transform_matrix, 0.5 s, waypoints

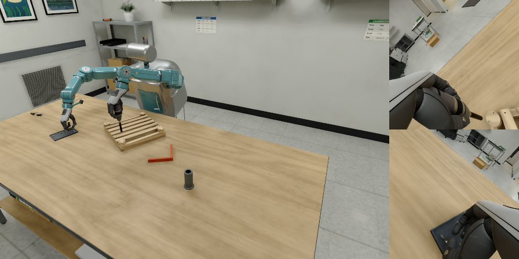R 723 -208 20, -14 13 -98, 97 20 -11, 1, tips 18 35 106, 18 59 108, 6 43 74. L 717 255 228, -9 2 -100, -100 -5 8, 25, tips 20 -27 123, 22 -68 124, 5 -66 124. Base. Camera 1487 1180 761, -75 -45 -49, -50 87 -2
right matrix: -0.186 0.973 -0.135 0.723 0.971 0.203 0.127 -0.208 0.151 -0.108 -0.983 0.020; gripper: 0.001; thumb: 0.018 0.035 0.106; index: 0.018 0.059 0.108; middle: 0.006 0.043 0.074
left matrix: 0.047 -0.995 -0.086 0.717 -0.998 -0.049 0.024 0.255 -0.028 0.084 -0.996 0.228; gripper: 0.025; thumb: 0.020 -0.027 0.123; index: 0.022 -0.068 0.124; middle: 0.005 -0.066 0.124
base: 0.000 0.000 0.000

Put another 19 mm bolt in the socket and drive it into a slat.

right matrix: -0.206 0.969 -0.140 0.722 0.967 0.223 0.124 -0.198 0.152 -0.110 -0.982 0.001; index: 0.018 0.058 0.108; middle: 0.006 0.043 0.075
left matrix: 0.047 -0.995 -0.085 0.717 -0.998 -0.049 0.024 0.254 -0.028 0.084 -0.996 0.229; gripper: 0.010; thumb: 0.021 -0.060 0.109; index: 0.021 -0.051 0.119; middle: 0.005 -0.053 0.117
